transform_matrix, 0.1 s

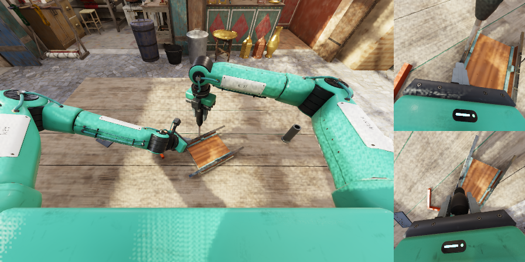R 555 -13 196, 0 0 -100, -51 -86 0, 38. L 520 42 53, 50 -51 -70, -71 -70 0, 0. Base. Head 0 52. Camera 129 1 635, 61 0 -79, 0 -100 0
right matrix: 0.863 -0.505 0.001 0.555 -0.505 -0.863 0.003 -0.013 -0.001 -0.003 -1.000 0.196; gripper: 0.038
left matrix: 0.490 -0.711 0.504 0.520 -0.495 -0.703 -0.511 0.042 0.717 0.001 -0.697 0.053; gripper: 0.000
base: 0.000 0.000 0.000
head: 0.000 0.908

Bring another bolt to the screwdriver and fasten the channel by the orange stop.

right matrix: 0.863 -0.505 -0.007 0.553 -0.505 -0.863 -0.013 -0.014 0.001 0.014 -1.000 0.194; gripper: 0.028
left matrix: 0.499 -0.710 0.498 0.520 -0.500 -0.704 -0.504 0.042 0.708 0.002 -0.706 0.047
head: 0.002 0.908
